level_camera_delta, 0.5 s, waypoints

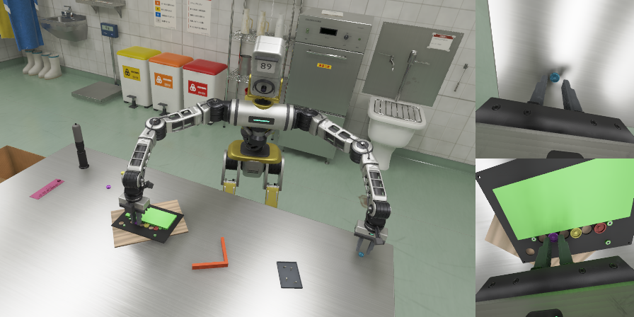R -331 956 982, 0 100 0, 95 0 -31, 14. L 584 950 898, 1 100 1, -93 0 37, 29. Base. Camera 986, 5 53 84, 100 -9 0

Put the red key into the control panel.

R500500500 L501528498 B500500500
